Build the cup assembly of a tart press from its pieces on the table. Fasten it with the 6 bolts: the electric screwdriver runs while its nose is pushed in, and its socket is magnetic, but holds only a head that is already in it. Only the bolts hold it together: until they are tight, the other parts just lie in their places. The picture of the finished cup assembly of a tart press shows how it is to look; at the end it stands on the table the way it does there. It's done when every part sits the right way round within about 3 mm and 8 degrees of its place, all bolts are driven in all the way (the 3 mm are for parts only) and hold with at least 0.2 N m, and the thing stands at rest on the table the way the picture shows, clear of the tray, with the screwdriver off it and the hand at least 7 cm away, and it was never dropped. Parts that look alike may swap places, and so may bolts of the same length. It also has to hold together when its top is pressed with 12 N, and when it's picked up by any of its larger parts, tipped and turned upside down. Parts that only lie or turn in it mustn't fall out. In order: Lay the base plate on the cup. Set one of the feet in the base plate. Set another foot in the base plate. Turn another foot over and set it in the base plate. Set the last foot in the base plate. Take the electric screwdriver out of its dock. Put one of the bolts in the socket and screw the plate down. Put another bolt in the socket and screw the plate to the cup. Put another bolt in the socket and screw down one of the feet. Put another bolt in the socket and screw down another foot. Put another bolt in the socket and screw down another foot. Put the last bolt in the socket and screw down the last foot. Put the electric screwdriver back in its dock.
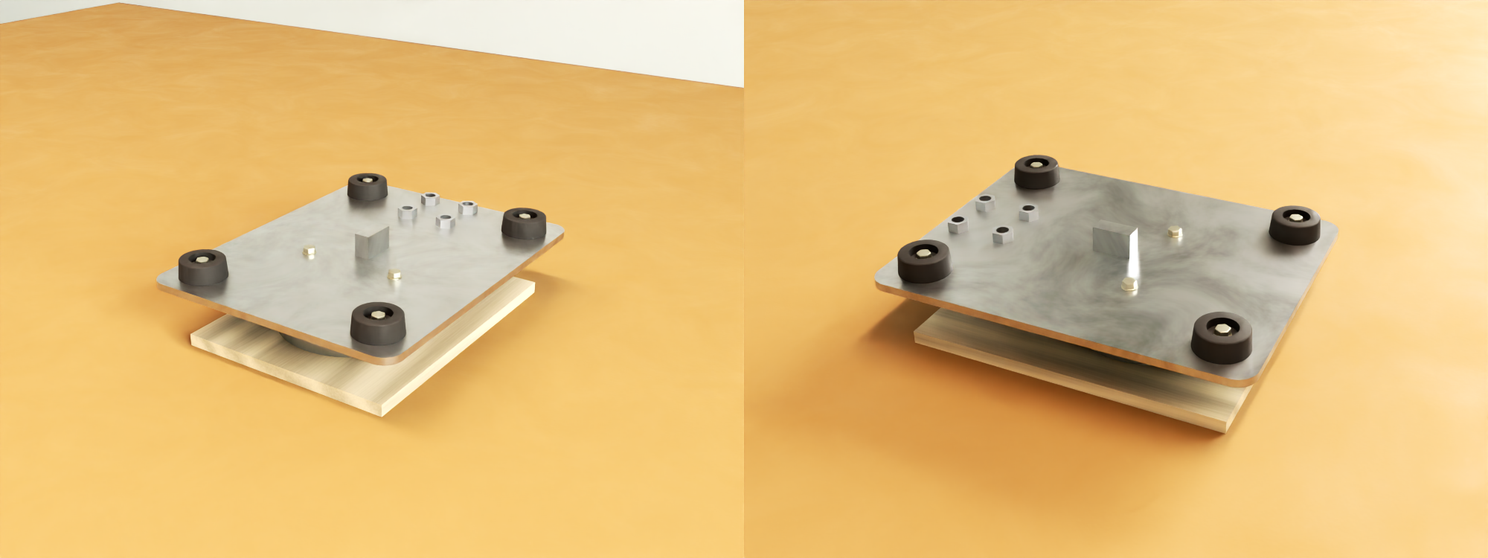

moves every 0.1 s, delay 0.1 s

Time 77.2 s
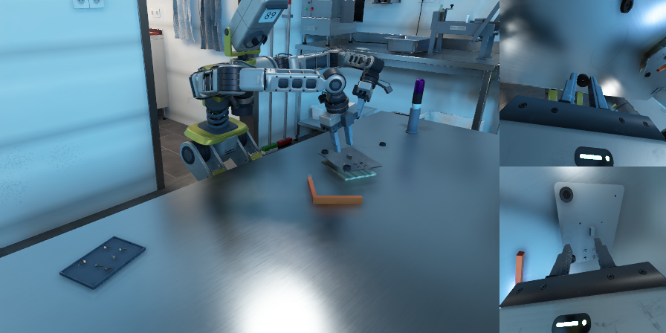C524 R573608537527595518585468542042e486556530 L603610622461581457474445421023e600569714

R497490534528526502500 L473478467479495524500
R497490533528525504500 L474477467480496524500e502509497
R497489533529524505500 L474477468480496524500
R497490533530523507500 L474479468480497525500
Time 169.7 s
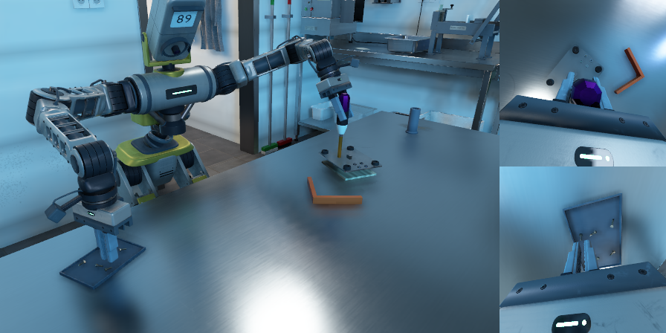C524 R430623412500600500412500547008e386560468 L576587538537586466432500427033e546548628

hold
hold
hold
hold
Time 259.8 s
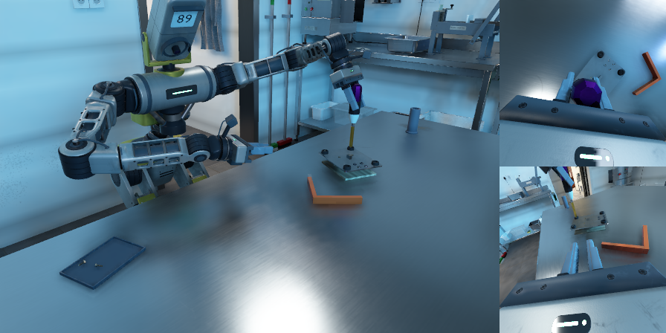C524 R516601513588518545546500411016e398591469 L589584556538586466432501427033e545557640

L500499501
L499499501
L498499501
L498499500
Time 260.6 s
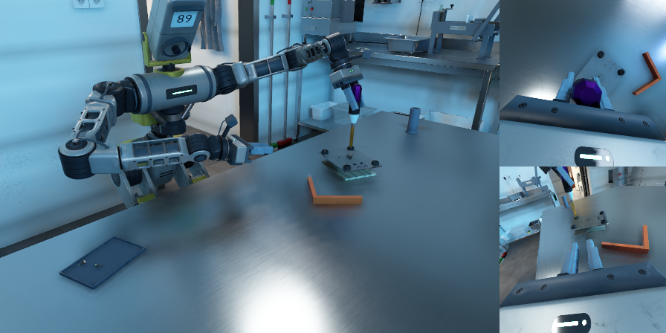C524 R516601512588518545546500411016e398591469 L589584556538586466432501427033e545557640

L500500500
hold
L500500500499500501500
L500500500
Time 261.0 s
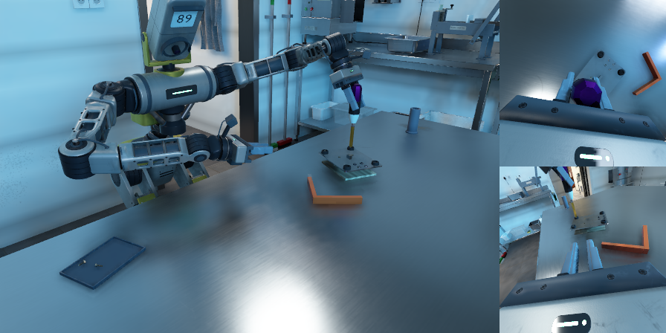C524 R516601513588518545546500411016e398591469 L589584556538586466432501427033e545557640

L500500500
hold
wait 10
R498500499
R493500494502501501500
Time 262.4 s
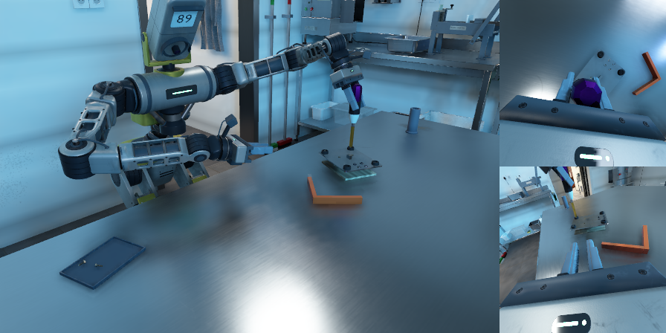C524 R515601512588518545546500411016e397591469 L589584556537586466432500427033e545557640

R487501487505502505496 L500502500
R479503478511504512500 L499503500
R472505470517507520500 L500505500
R468508464523510527500e470471497 L500506500
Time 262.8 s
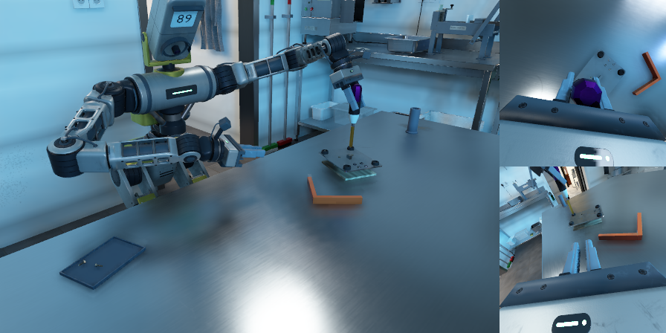C524 R507602504587526543538521410012e388587468 L589584556538586466432501427033e545558640

R467509462527513531500 L500506500e499500501
R467509461528516532500
R466508461527519531500 L500505499
R466508462526521531500
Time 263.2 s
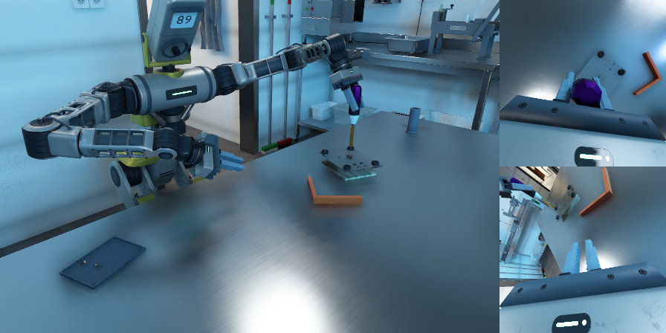C524 R492606487579548538499564423012e377575469 L589584556538586466432501427033e545557641

R465509461525523531500
R465509461523525530500
R466509461522527530500
R466509461520529529500
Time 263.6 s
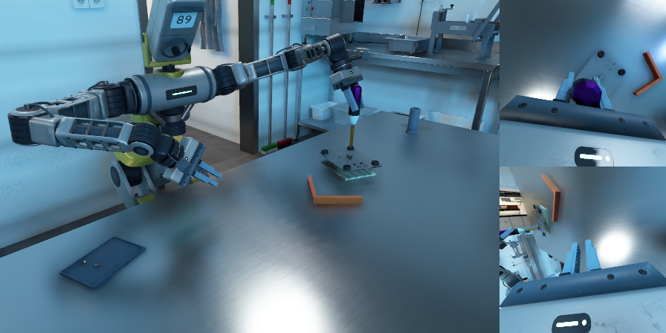C524 R477609471566568532445573459012e371569470 L589585556538586466432501427033e545557641

R466509460519531528500 L501506500
R466508460517533527500e499486502
R466508461515535526500
R466507461513536525500 L500505499
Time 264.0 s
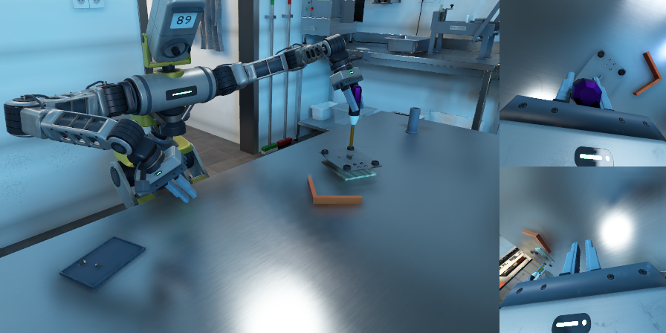C524 R462613454550583524413548512012e370564471 L589585556538586466432500427033e545558641

R465508460511537525500
R465508460508539524500
R465508460506540522500 L500506500
R465508460504541520500
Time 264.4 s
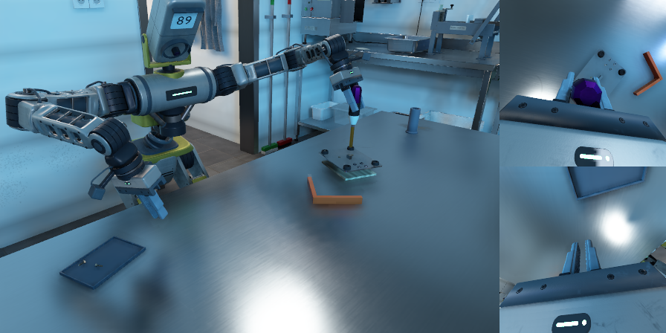C524 R447616437530595513425514565012e372561471 L589585556538586466432501427033e545558641

R465508459502541520500
R466507460500541519500e515491497
R468507463498539516500
R473509468497532513500
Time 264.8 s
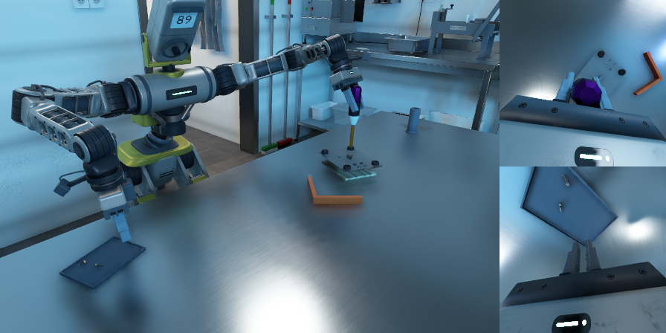C524 R432619421509600503473499596012e377558470 L589585556538586466432501427033e545557641

R479511475498523509500 L500506500
R488510484498512505500
R494507492499504502500 L500506500
R498504497
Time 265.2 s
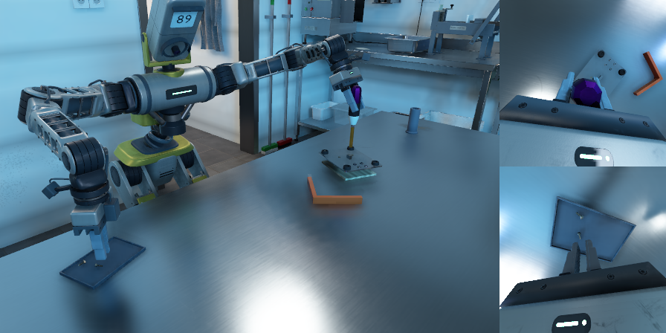C524 R426622413500600500495500600012e381559469 L589585556538586466432501427033e545557641

hold
hold
hold
hold
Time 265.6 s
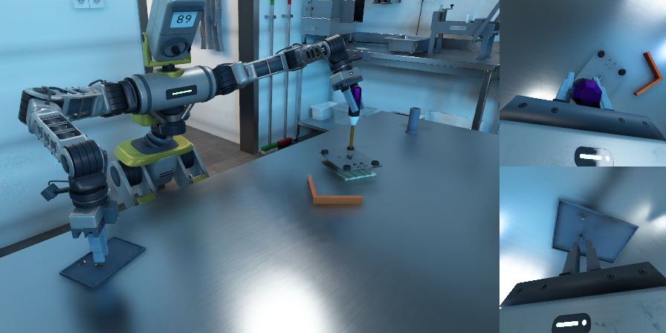C524 R425623413500600500495500600012e381560469 L589585556538586466432501427033e545557641

L500506500
hold
hold
L500506499
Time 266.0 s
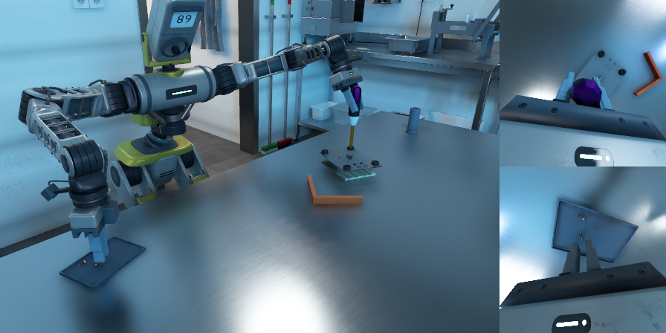C524 R426623413500600500495500600012e381560469 L589585556538586465432501427033e545557641

hold
hold
hold
L500506500
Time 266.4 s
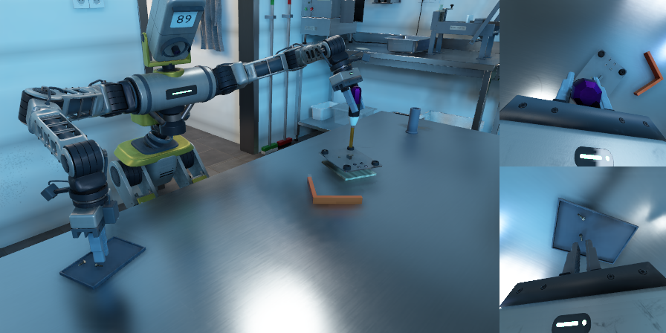C524 R426623413500600500495500600012e381560469 L589585556538586466432501427033e545557641

hold
hold
hold
hold
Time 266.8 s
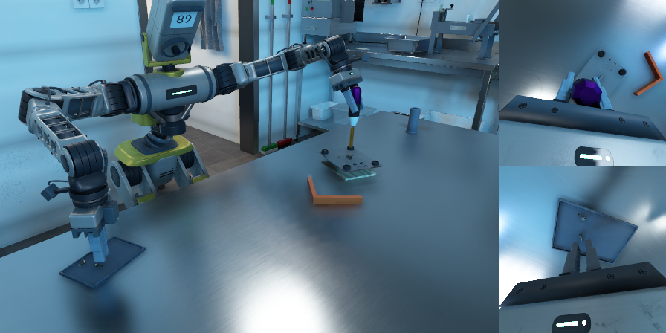C524 R426623413500600500495500600012e381560469 L589586556538586466432501427033e545557641

hold
hold
hold
hold
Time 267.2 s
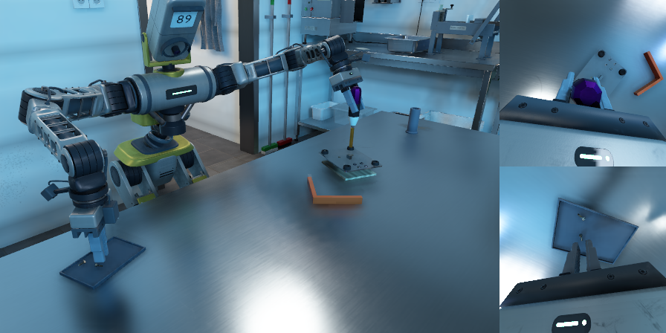C524 R426623413500600500495500600012e381560469 L589586556538586466432501427033e545557641

hold
hold
hold
hold
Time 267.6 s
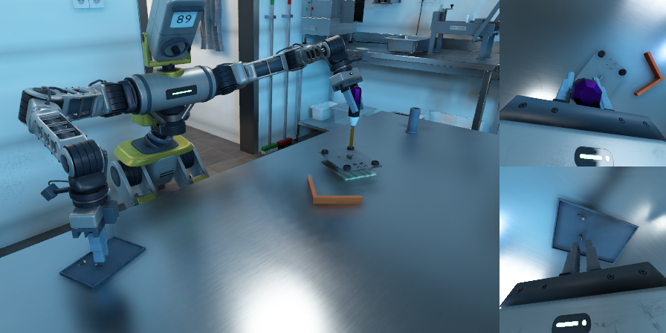C524 R426623413500600500495500600012e381560469 L589586556538586466432501427033e545557641

hold
hold
hold
hold
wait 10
